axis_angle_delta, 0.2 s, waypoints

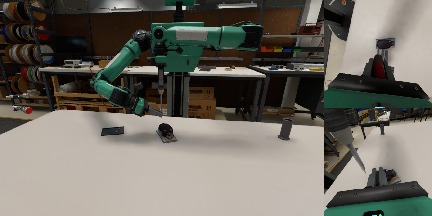R 530 -38 872, -22 88 -43, 97 25 2, 8. L 490 -40 1020, 0 1 -100, 97 22 0, 30. Base. Camera 1291 103 1170, -93 -16 -33, -17 99 0

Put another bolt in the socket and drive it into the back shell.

right position: -0.1 1.3 -2.9; rotation: -0.79 -0.16 0.59 6.8; gripper: 0.9
left position: -0.1 -0.1 -2.7; rotation: -0.22 0.00 -0.97 2.1; gripper: 0.0
base: 0.0 0.0 0.0
